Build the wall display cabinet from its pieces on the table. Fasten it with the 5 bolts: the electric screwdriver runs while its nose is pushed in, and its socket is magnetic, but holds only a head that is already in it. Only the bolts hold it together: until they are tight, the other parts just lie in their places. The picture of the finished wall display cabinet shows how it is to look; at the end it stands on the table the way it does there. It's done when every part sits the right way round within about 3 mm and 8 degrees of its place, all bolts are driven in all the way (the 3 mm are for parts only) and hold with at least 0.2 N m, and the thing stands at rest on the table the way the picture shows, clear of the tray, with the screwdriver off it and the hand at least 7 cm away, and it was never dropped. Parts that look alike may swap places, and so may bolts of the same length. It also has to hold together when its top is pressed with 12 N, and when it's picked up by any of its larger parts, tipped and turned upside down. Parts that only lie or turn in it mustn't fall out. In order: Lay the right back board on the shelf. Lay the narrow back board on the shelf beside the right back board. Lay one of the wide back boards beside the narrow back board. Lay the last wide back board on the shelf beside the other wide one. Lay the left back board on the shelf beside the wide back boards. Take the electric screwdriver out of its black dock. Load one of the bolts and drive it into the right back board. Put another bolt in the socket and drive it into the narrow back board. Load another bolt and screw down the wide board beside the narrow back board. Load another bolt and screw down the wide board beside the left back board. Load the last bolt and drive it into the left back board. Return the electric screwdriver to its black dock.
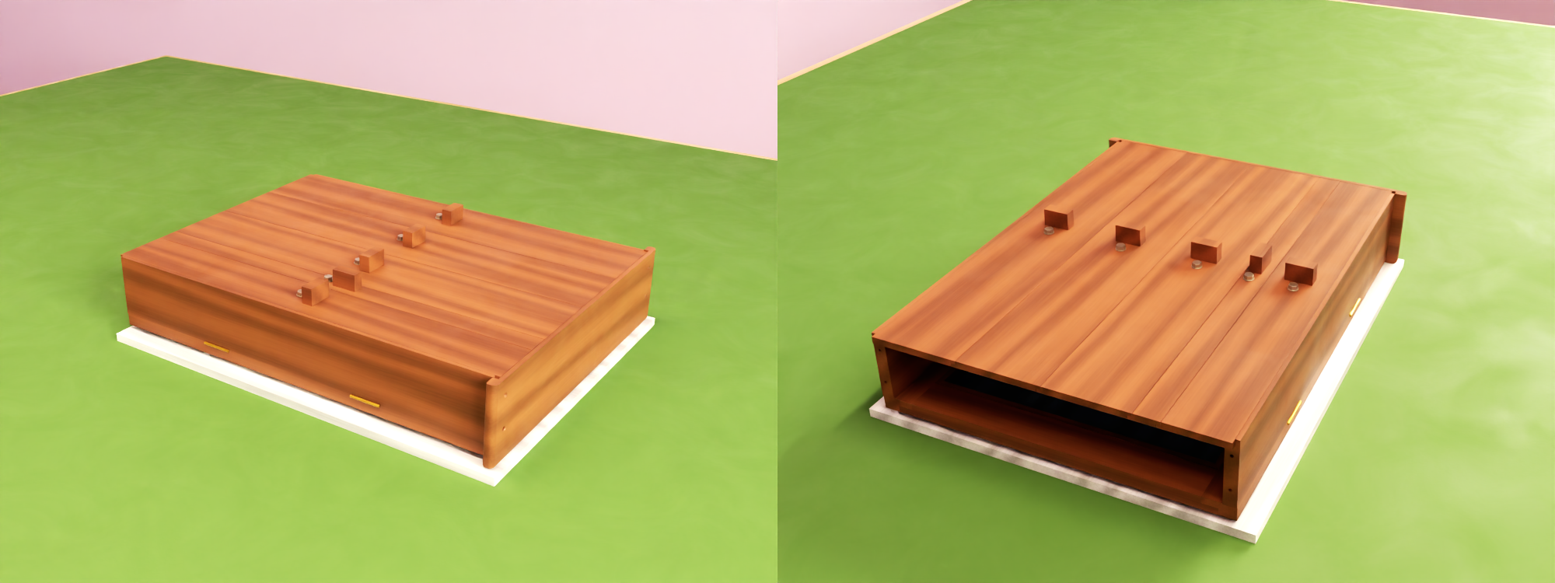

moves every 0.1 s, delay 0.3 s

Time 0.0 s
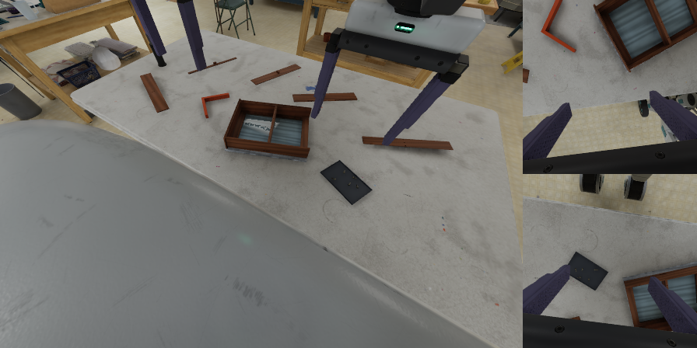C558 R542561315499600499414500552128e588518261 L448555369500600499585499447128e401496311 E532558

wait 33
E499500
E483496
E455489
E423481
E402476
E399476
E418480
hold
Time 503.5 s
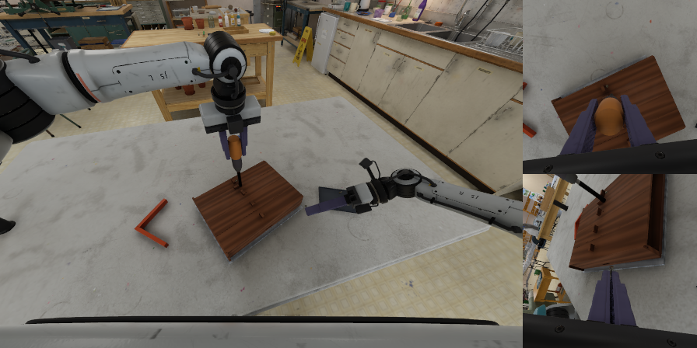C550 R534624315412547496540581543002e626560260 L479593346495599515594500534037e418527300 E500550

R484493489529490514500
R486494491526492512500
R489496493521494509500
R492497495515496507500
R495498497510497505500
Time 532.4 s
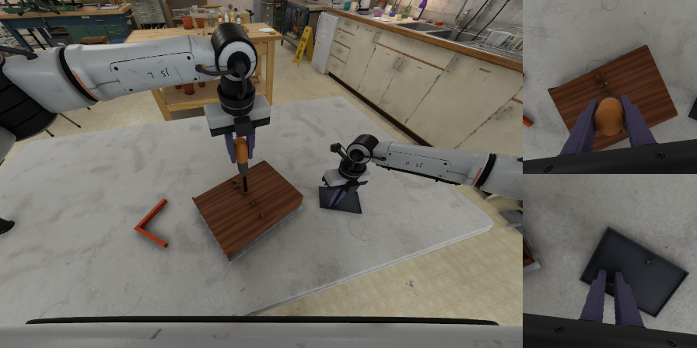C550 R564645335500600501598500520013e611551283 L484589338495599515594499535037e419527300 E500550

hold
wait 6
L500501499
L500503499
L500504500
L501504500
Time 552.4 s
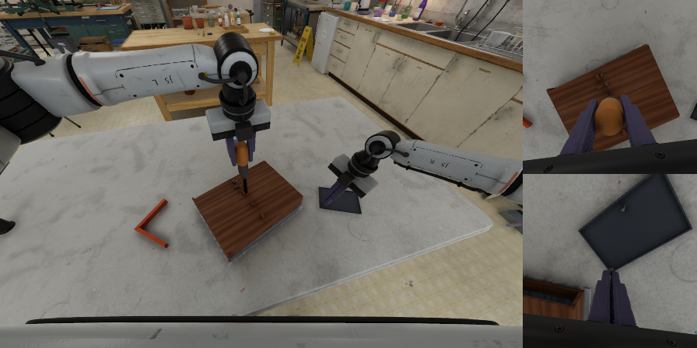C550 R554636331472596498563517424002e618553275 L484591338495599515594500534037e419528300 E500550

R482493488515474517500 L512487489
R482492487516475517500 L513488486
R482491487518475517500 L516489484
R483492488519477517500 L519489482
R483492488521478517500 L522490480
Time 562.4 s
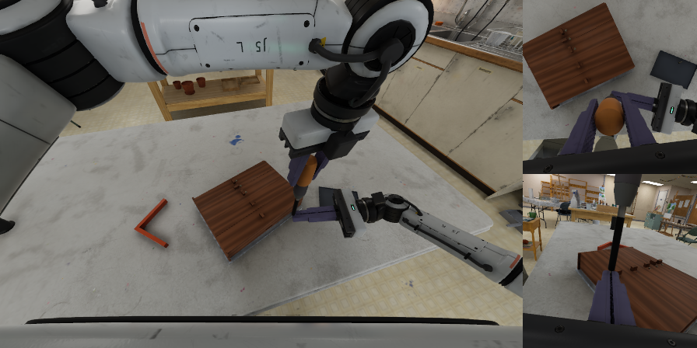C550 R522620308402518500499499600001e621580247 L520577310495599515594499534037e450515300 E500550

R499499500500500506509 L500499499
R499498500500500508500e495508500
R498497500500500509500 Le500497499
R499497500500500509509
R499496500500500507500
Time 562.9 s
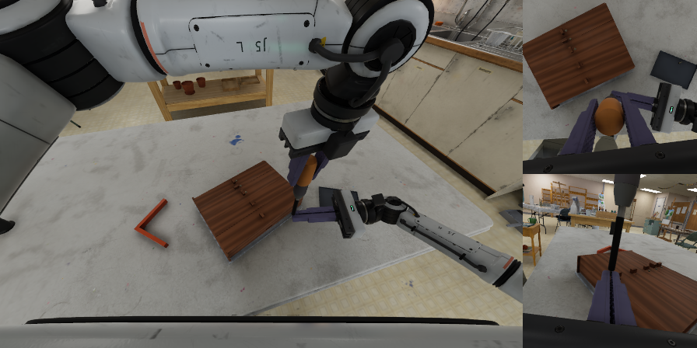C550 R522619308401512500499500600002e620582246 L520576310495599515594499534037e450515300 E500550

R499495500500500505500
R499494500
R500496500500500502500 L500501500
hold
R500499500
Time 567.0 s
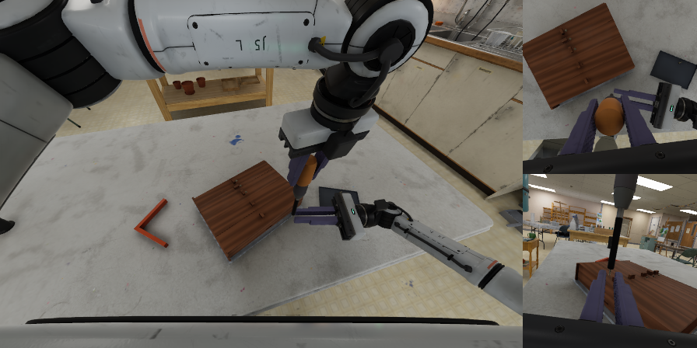C550 R524619309400501500500498600019e616586246 L520577310495599515594499534037e450514300 E500550

R527513519514496475503 L492495506
R527513521514495473500 L487495508
R528513521514494473503 L483496511
R529513521513492472500 L479497515
R530513522513490471500 L475498517
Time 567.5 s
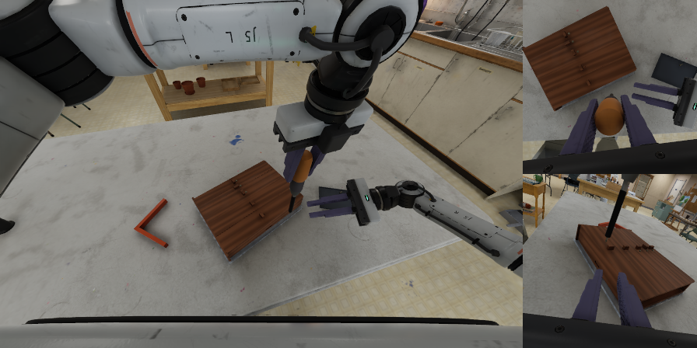C550 R538625317407536499491479597024e622576250 L518575312495599515594499534037e448514300 E500550

R530512522512489471500 L473501517
R530511521510488472505 L474504517
R532510522509487472500 L475508516500500501500
R533510524508486471500 L477510516
R531509522506486472500 L480512513
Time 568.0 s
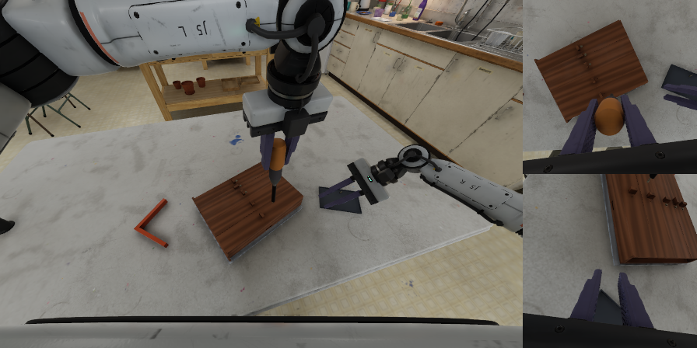C550 R554631329438578499460469586033e623567260 L505575320496599515594499534037e436515300 E500550

R529507520504487474500 L484513510
R525505517502488478500 L489512508
R520503514501490482505 L493511506
R513502510501493488500 L494508504
R507501506501496493500 L496504501
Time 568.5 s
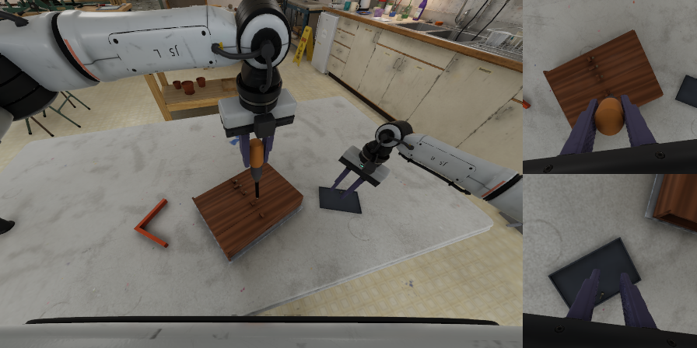C550 R571635341483599499428489569032e616563273 L494581328495599515594499534037e426519300 E500550

R503501502 L499500500
R501501500500500499505
R500500500500500500497
hold
hold
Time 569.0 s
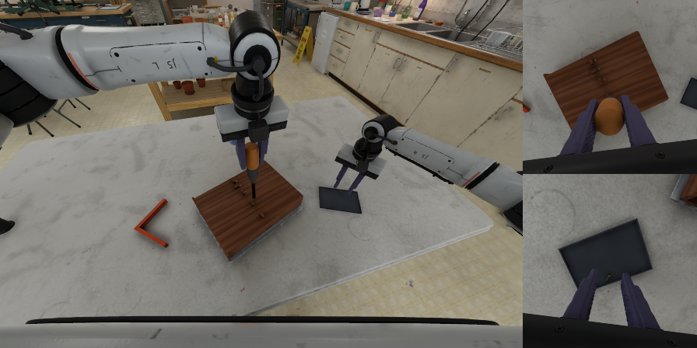C550 R576636345499600499421500562037e611561279 L492585329495599515594500534037e424521300 E500550

R500500499
hold
hold
hold
hold
hold
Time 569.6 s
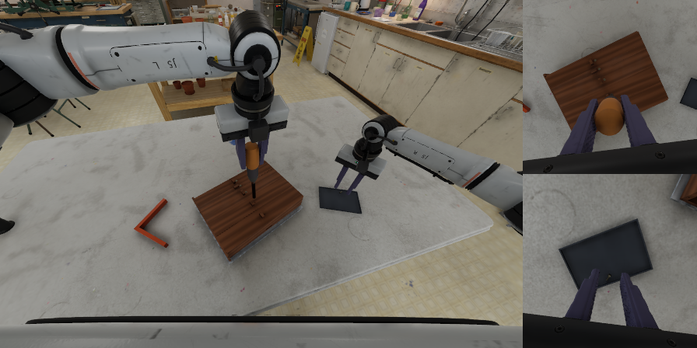C550 R576636345499600499421500562034e611561279 L492585329495599515594500534037e424521300 E500550

hold
hold
hold
hold
hold
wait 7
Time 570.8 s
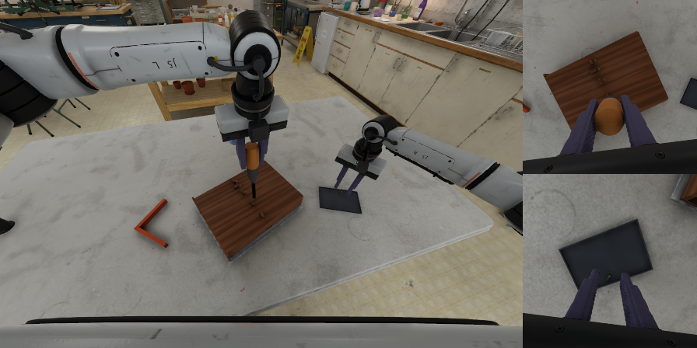C550 R576636345499600499421500562034e611561279 L492585329495599515594500534037e424521300 E500550

hold
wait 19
R500501500500500500484 L501501499
R500504500 L502504497
R500508500500500500477 L502506496
R500512500500501500500 L501505498
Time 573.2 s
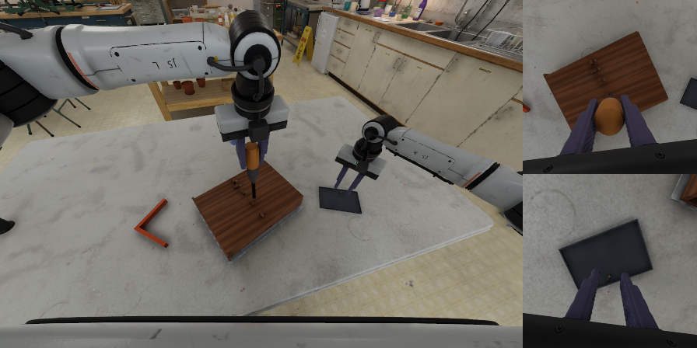C550 R576636345499600499421500562034e611561279 L492585329495599515594500534037e424521300 E500550

R500514500 L500505500
R499512500 L500505500
R499509500 L500503500
R500507500 L499500501
R501505500 L498499500
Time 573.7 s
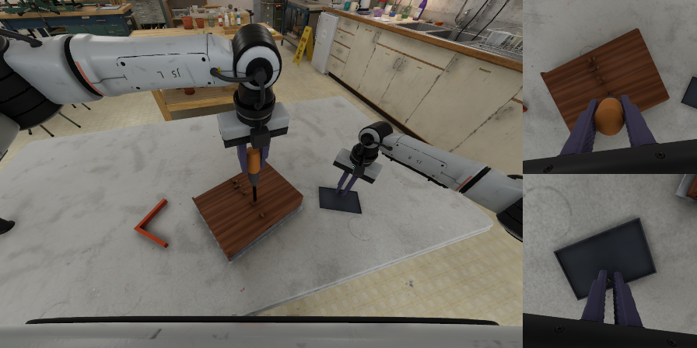C550 R576642345499600499422500563011e610563279 L493588328495599515594500534037e424522301 E500550

R500503500 L499499498
R499502500 L501499497
L503499500
R500500500500501500489 L502500503
L499500502
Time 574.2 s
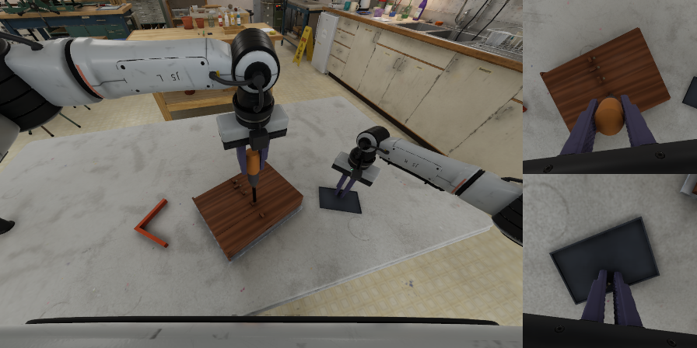C550 R575645345499600499422500563011e609564279 L492589328495599515594499534037e424523301 E500550

R500500500500500500500 L497500500
L499499497
L502499498
L503499501
L501499503
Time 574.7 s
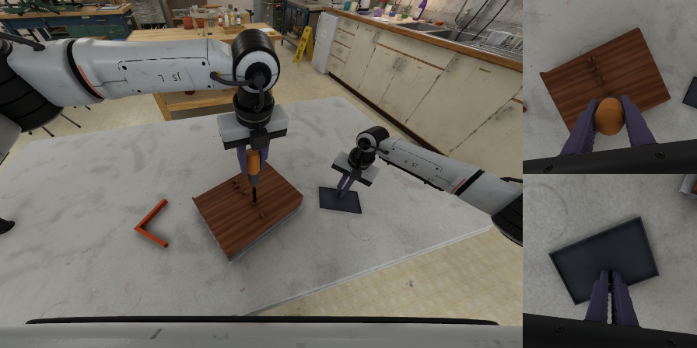C550 R575645345499600499422500563006e609564279 L492589328495599515594499534037e424523301 E500550

L497499501500500499500
L497499499
L500499497
L503500498
L501501500
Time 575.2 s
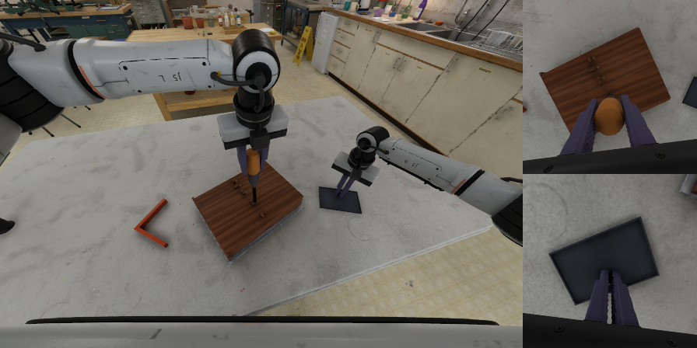C550 R575645345499600499422500563006e609565279 L492589328496599515594499534037e424523301 E500550

hold
L499500501
hold
hold
hold
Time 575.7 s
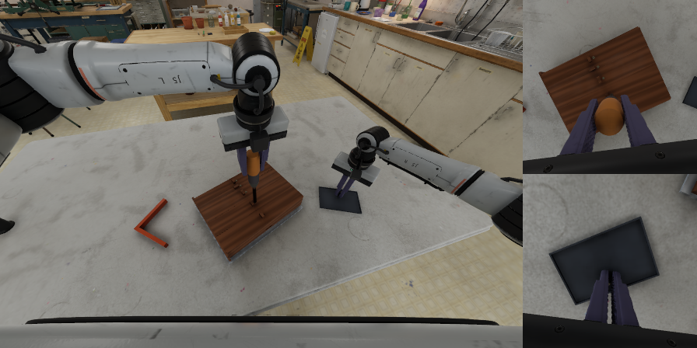C550 R575645345499600499422500563006e609565279 L492590328495599515594499534037e424524301 E500550

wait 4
L500500500
L500503500
L500504500
L500504500
L500505500
L500505500
hold
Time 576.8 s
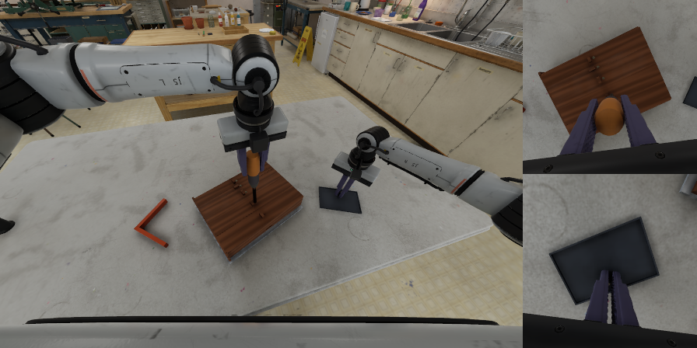C550 R575645345499600499422500563006e609565280 L492590328495599515594499535037e424524301 E500550

hold
hold
hold
hold
L500504500
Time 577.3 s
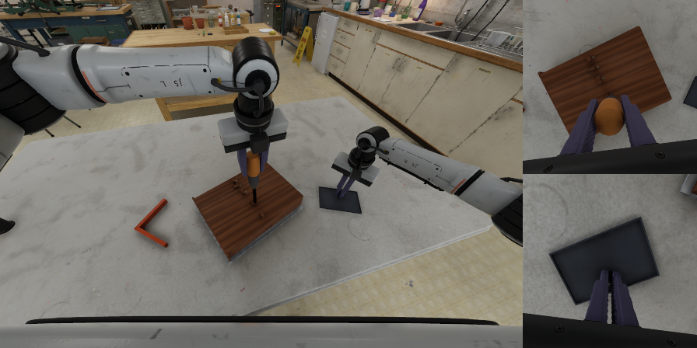C550 R575645345499600499422500563006e609565280 L492591328495599515594499535037e424524301 E500550

L500505500
L500506500
hold
hold
L500505500
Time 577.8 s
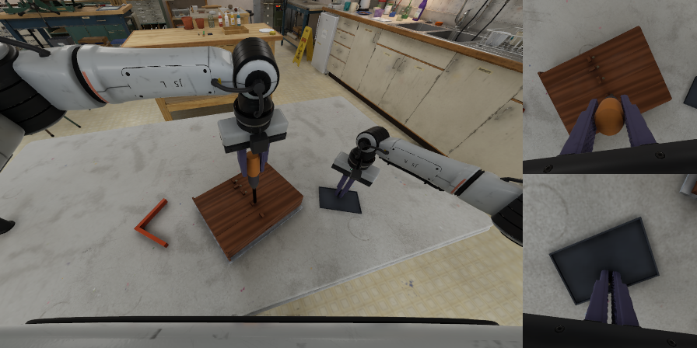C550 R575645345499600499422500563006e609565280 L492591328495599515594499535037e424525301 E500550

R500498500
R500495499 L500506500
R499494495
R498496490
R498499487
